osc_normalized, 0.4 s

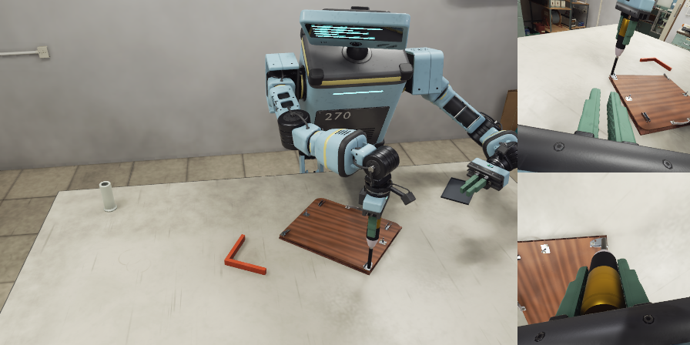R 649 -68 167, 0 1 -100, 86 -51 0, 35. L 528 248 185, 48 -84 -23, -87 -49 0, 11. Base. Camera 1671 -446 995, -85 6 -52, 8 100 -3

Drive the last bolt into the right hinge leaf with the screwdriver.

[0.001, 0.005, -0.007, 0.000, 0.000, 0.000, 0.55, 0.000, 0.000, 0.000, 0.000, 0.000, 0.000, 0.81, 0.000, 0.000, 0.000]
